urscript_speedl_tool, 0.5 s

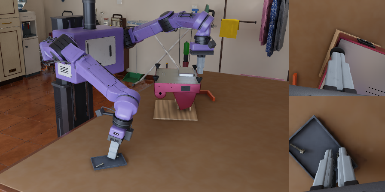R -104 569 1008, -25 97 5, 20 0 98, 11. L 249 350 1361, 0 100 1, -99 0 -11, 0. Base. Camera 587, 0 33 94, 100 -1 0

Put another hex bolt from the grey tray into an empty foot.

speedl(in_tool([-0.001, 0.000, -0.001, 0.00, 0.00, 0.00]), a=5) # right
rq_move(255) # right
speedl(in_tool([-0.001, 0.000, -0.013, 0.00, 0.00, -0.24]), a=5) # left
rq_move(254) # left
set_base([0.000, 0.000, 0.000])
